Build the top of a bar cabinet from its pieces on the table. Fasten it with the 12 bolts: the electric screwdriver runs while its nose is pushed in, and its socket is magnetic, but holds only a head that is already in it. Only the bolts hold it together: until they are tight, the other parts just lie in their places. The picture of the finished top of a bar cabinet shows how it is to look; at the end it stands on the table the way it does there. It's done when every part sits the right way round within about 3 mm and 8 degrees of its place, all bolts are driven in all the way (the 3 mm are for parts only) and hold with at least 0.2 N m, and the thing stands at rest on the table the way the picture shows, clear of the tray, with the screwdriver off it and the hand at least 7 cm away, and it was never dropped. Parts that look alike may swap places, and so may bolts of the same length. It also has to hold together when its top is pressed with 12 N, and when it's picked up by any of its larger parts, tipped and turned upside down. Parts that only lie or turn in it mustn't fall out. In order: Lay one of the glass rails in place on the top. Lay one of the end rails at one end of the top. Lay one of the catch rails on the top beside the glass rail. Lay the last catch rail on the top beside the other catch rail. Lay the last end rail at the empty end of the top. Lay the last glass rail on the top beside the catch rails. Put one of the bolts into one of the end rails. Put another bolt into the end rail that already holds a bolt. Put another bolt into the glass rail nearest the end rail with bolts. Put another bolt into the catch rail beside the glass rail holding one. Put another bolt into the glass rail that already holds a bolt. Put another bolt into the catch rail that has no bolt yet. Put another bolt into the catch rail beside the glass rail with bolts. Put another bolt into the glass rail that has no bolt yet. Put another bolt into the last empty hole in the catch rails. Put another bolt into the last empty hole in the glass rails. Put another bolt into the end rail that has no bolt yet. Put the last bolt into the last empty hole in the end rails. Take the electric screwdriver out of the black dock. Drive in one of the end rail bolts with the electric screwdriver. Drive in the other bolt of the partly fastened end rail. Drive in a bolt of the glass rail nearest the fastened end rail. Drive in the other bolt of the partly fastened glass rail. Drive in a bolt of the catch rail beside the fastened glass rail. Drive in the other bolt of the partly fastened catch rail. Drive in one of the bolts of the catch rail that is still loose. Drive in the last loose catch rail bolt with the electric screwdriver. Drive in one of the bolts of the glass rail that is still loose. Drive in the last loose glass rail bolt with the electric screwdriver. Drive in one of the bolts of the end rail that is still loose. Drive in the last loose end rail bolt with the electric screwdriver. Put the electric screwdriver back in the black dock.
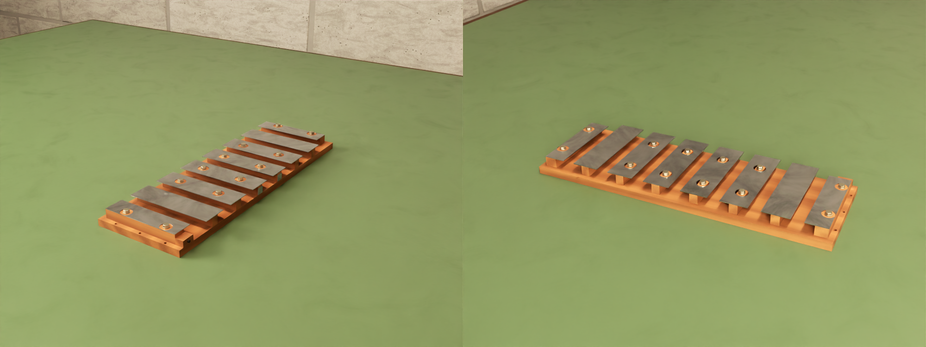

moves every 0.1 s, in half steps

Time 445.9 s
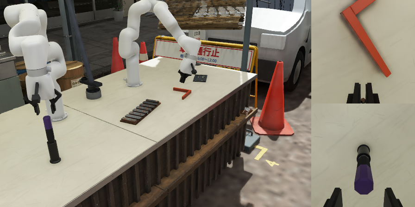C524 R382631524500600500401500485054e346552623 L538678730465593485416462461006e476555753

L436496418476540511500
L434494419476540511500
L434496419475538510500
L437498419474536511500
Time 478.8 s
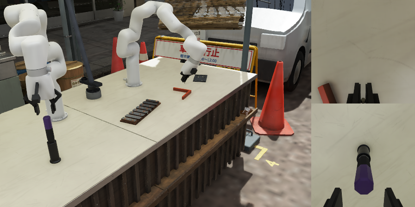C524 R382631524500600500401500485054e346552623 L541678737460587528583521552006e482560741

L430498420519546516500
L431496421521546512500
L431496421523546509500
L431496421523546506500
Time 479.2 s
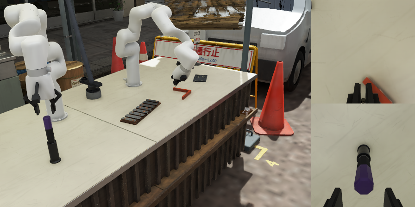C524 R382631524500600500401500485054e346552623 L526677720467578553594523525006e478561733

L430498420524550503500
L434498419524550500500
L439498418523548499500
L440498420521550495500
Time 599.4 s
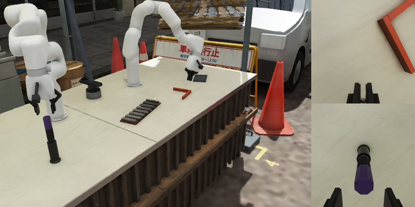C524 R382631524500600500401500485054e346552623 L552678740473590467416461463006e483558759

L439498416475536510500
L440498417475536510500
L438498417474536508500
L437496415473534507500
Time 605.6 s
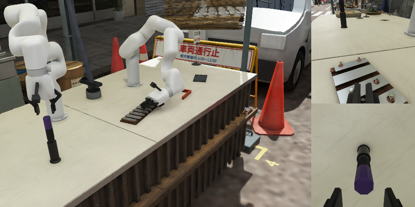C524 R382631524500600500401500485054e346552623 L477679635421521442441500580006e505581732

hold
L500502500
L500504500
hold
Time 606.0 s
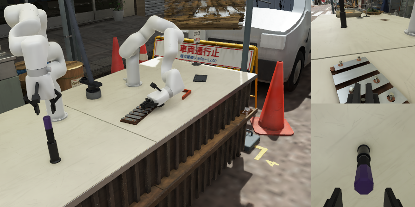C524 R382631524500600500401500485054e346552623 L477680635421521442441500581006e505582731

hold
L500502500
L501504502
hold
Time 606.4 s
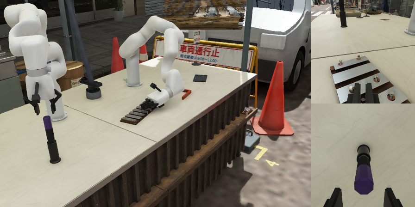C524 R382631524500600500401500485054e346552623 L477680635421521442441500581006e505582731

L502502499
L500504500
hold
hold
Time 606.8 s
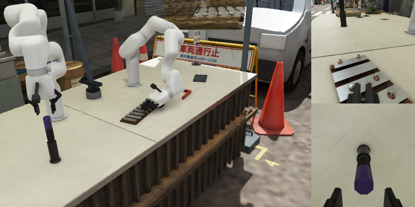C524 R382631524500600500401500485054e346552623 L477681635421521442441500581006e506583731

hold
L500502500
hold
hold
Le510506510
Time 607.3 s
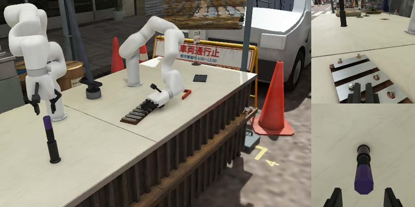C524 R382631524500600500401500485054e346552623 L477681635421521442441500580006e506583731

hold
hold
L499498498
hold
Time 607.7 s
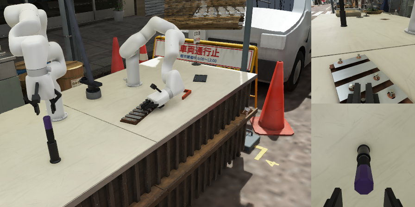C524 R382631524500600500401500485054e346552623 L477681635421521442441500580006e507584732

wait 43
L501500502
L501502502500500500515
L501502502500500500507
hold
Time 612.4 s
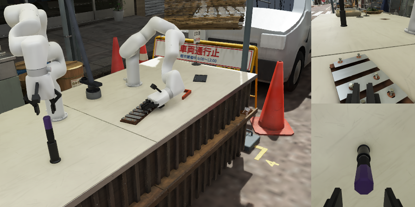C524 R382631524500600500401500485054e346552623 L477681635421521442441500581013e507584732

hold
L500498500
L502480503503500501500
L506460508504500499500
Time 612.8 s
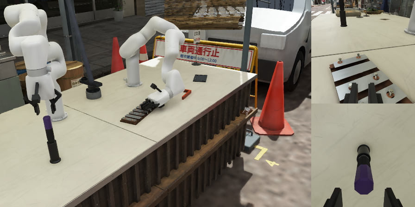C524 R382631524500600500401500485054e346552623 L477680636421521442441499580013e506583733

L520464525512502496500
L530484547524504496500
L551496567534500496505
L558502577540500494500
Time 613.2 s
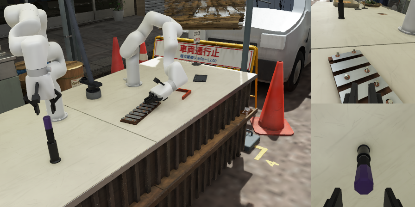C524 R382631524500600500401500485054e346552623 L484675644422532447441488580013e500573738

L563506585544498494500
L562506586546496493500
L562508586546492493497
L563508585545488491500
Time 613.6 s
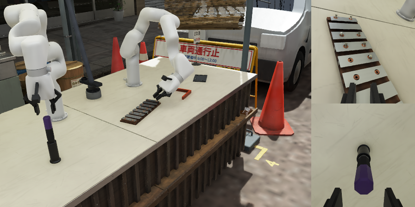C524 R382631524500600500401500485054e346552623 L497676663426552457437466570018e493566742

L565506587545486491500
L562504586545482491500
L561502589545480491500
L564502589542476490500
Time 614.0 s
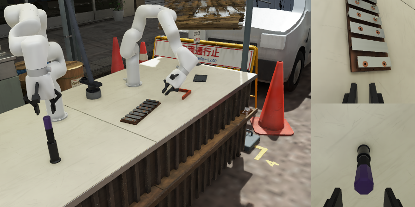C524 R382631524500600500401500485054e346552623 L510677682435569468426452547015e487561746

L566502588539474490500
L566500588538472488500
L567500587538468488500
L566500588538464488500
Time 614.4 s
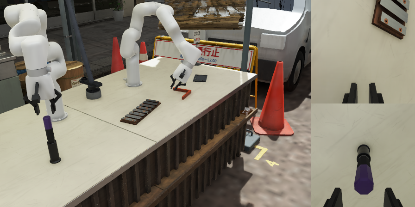C524 R382631524500600500401500485054e346552623 L525677701447581476415449514015e483558750

L562502586535464488500
L563502588534462486500
L562504591531460486500
L563504588529458485500
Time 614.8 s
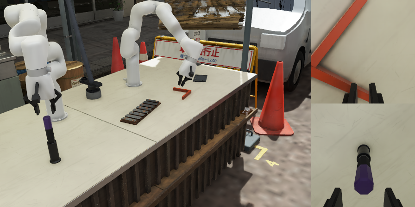C524 R382631524500600500401500485054e346552623 L538677719461590484412458478015e480557753

L564504589529456485500
L565502587526456485500
L565504587523452484500
L562506586520450484500
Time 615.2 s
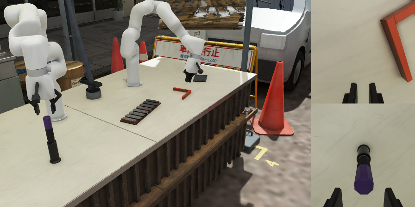C524 R382631524500600500401500485054e346552623 L552678739475596491423474441015e481557755

L561506582519452482500
L563504585516448481500
L560502583515448483500
L560502583512450482500
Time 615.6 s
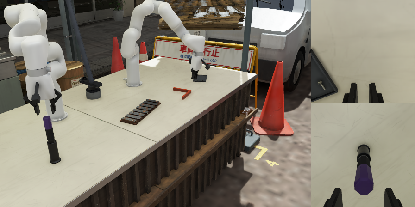C524 R382631524500600500401500485054e346552623 L565679757490599496449491414015e484558757

L549512568509460484500
L531526549506470488500
L520530525504484492500
L508526512502494496500
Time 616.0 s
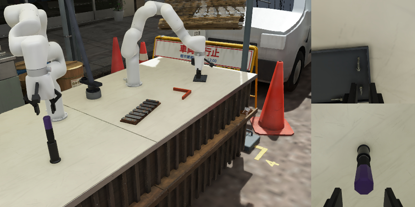C524 R382631524500600500401500485054e346552623 L573683769499600500470499405015e489561757

L502516499
hold
hold
hold
L500500500
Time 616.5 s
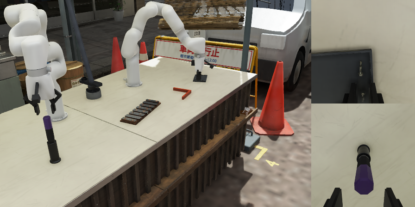C524 R382631524500600500401500485054e346552623 L573685769500600500470500405015e490561757

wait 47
L503504501
L504508502500498500500
L502510503
L502506503500500500496
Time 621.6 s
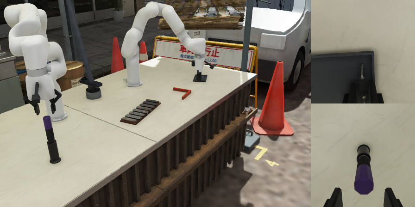C524 R382631524500600500401500485054e346552623 L573687769500600500471500404015e491562757

L502504503
L502502506
L502500506500500500506
L503500508
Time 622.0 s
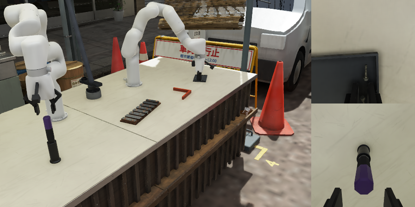C524 R382631524500600500401500485054e346552623 L574687770500600500471500404011e492562757

L502500506
L502500506
L502498503
hold
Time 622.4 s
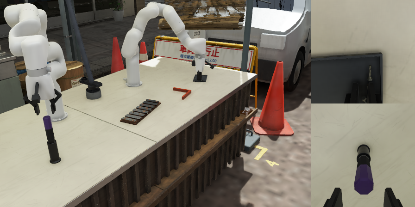C524 R382631524500600500401500485054e346552623 L574687771500600500471500404011e492563757

L499496503
L500494500500498500504
L500494500500490500500
L500498500500480500500
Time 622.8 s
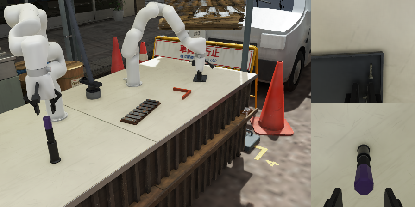C524 R382631524500600500401500485054e346552623 L574686771499600500474500404011e492562757

L499496503500468500500
L498496501500462500500
L500498500500466500500
L500500500500478500500
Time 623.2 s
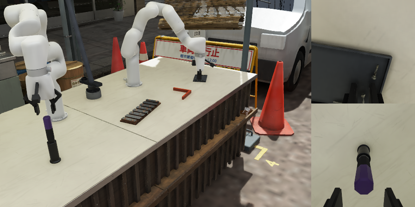C524 R382631524500600500401500485054e346552623 L574685772500600500498500400015e492562756

hold
hold
hold
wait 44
L500502500500500500497
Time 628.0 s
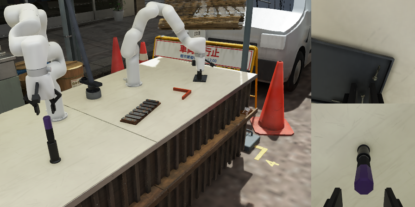C524 R382631524500600500401500485054e346552623 L574685772500600500502500400015e492562756

L500508500500502500507
L500512500
L500510500500502500500
L501506502
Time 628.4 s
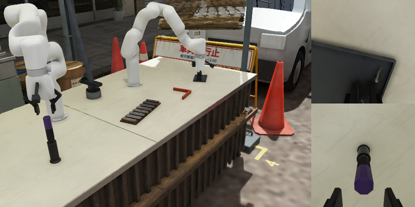C524 R382631524500600500401500485054e346552623 L574687772500600500501500400012e493563756

L500504500
L500504500
hold
hold
L500498500500500500488
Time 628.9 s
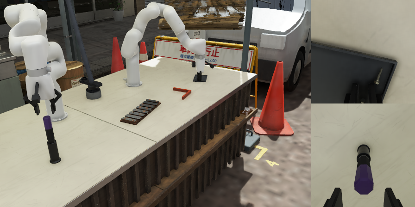C524 R382631524500600500401500485054e346552623 L574688772500600500501500400012e493563756

hold
L500500500
hold
hold
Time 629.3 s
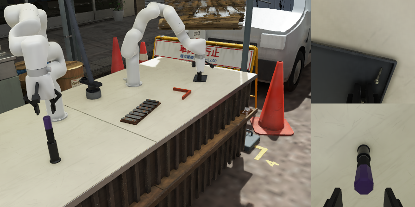C524 R382631524500600500401500485054e346552623 L574688772500600500501500400007e493563756

hold
hold
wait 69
L500488500
L499466498
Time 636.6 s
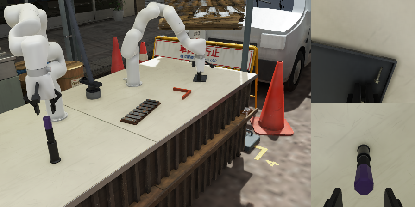C524 R382631524500600500401500485054e346552623 L574687772499600500501500400006e493563756

L493454490499508503500
L476460475497522509500
L458476454493538515500
L445482434488550518500
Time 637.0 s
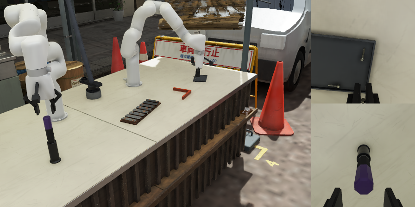C524 R382631524500600500401500485054e346552623 L570679767495600498486497401006e486559757

L431494421484560523500
L429498418483564524500
L426498417480562524500
L423496417476560521500
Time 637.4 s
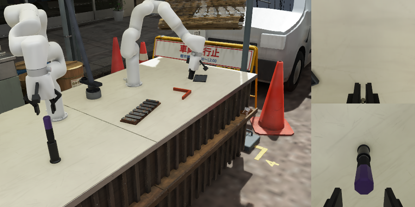C524 R382631524500600500401500485054e346552623 L554678750476597492446480418006e482557756

L426494417473560521500
L429494418470560520500
L430494417469558519500
L429496415466554518500
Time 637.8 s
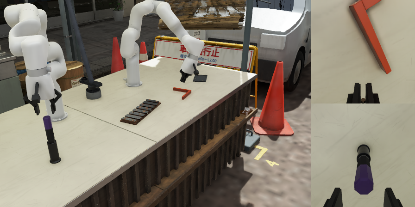C524 R382631524500600500401500485054e346552623 L539677732458590488421458455006e481557754

L425498413464554518500
L425496416461552517500
L428494416460548516500
L429494418459546514500
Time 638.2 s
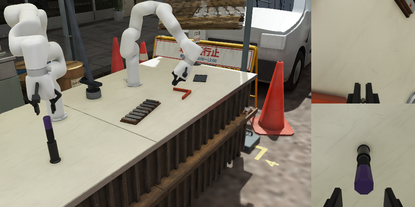C524 R382631524500600500401500485054e346552623 L523676714442580483419442501006e482557752

L430496420457542512500
L429498418453542513500
L428500421453538513500
L427498419450534512500
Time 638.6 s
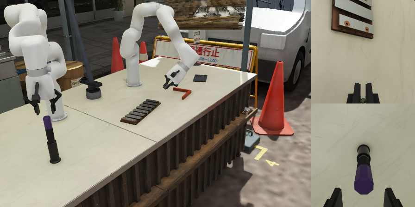C524 R382631524500600500401500485054e346552623 L508675696429568479432443545006e484559748

L428496421451532510500
L427496419448530509500
L428496416446526510500
L430494417445522509500
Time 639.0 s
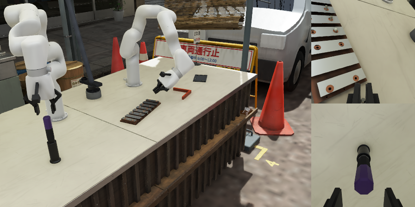C524 R382631524500600500401500485054e346552623 L492674679420553474449462577006e489563744

L432494416447520508500
L436494418450516505500
L443504432457510505500
L459516451466506504500
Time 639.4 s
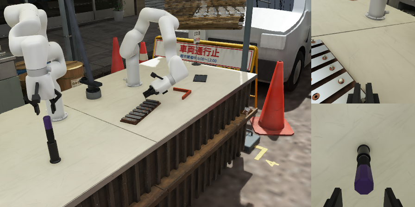C524 R382631524500600500401500485054e346552623 L478674662413538468462491592006e494568739

L479524473480502502500
L493522490493500500500
L499516498
L501508502500500500500
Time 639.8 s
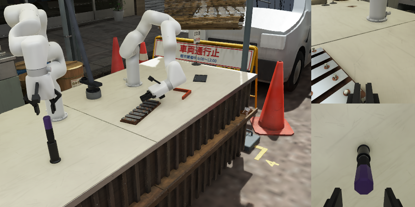C524 R382631524500600500401500485054e346552623 L475678659412534466464500593006e498572737

L503502501
hold
hold
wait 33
L500502500
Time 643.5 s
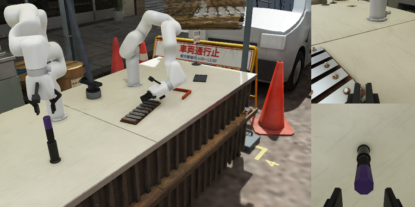C524 R382631524500600500401500485054e346552623 L475678659412534466464500593006e499572737

hold
L499502498
L499502498
hold
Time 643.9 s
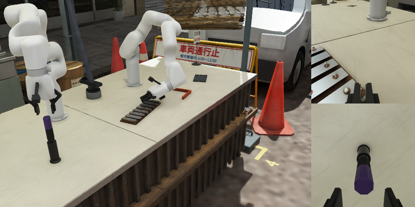C524 R382631524500600500401500485054e346552623 L475679658412534466464500593006e499572737

L500502500
hold
L500502500
L500502500
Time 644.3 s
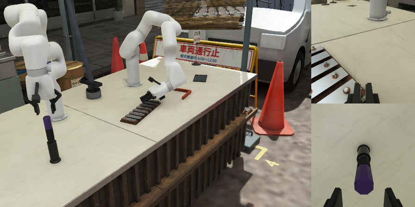C524 R382631524500600500401500485054e346552623 L475679658412534466464500593006e499573737

L500502500
L500502500
L500502500
L500502500
